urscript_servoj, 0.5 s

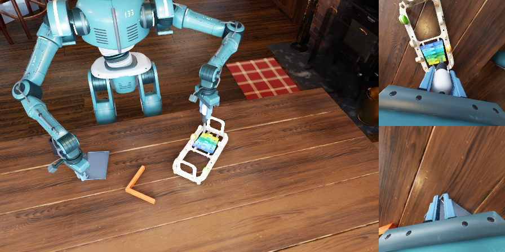R joints 51 33 -63 70 59 -82 82, 523 -242 33, -1 0 -100, -77 -64 1, 11. L joints 72 62 -78 105 81 -88 -30, 439 306 190, 0 0 -100, -95 -31 0, 34. Torso joints 445. Base. Camera 1309 -23 1074, -66 20 -72, 26 96 2
servoj([0.8823, 0.5741, -1.1062, 1.2222, 1.0260, -1.4287, 1.4269]) # right
rq_move(229) # right
servoj([1.2486, 1.0857, -1.3635, 1.8380, 1.4108, -1.5342, -0.5169]) # left
rq_move(176) # left
set_torso([0.445])
set_base([0.000, 0.000, 0.0000])

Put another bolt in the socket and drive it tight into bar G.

servoj([0.8820, 0.5746, -1.1062, 1.2231, 1.0260, -1.4287, 1.4273]) # right
servoj([1.2286, 1.0875, -1.3700, 1.8293, 1.3957, -1.5105, -0.5257]) # left
rq_move(255) # left
set_base([0.000, 0.000, -0.0001])
